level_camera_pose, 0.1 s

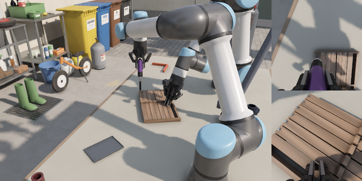R 169 641 1080, -35 90 -27, -61 0 79, 9. L 17 496 1254, -1 100 2, 100 1 7, 29. Camera 1454, -1 47 88, 100 2 0
R542660520465590473439500579009 L504624563499600502600501507029

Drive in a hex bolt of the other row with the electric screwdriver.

R542662520466590474439500579010 L504624563499600502600501507018
